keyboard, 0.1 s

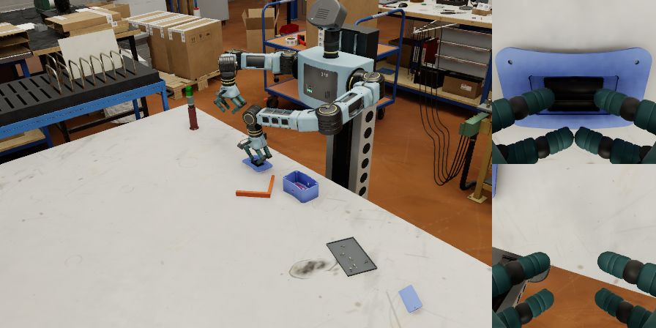R -112 764 1745, 0 100 -1, -85 1 53, 35, tips 19 -26 110, 19 26 110, -19 26 110, -19 -25 110. L 2 911 1555, 7 100 5, -57 -1 82, 29, tips 19 23 109, 19 -23 109, -19 -8 107, -19 8 107. Base. Camera 929, -3 51 86, 100 6 0

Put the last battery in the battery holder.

L> a1 f1 x15
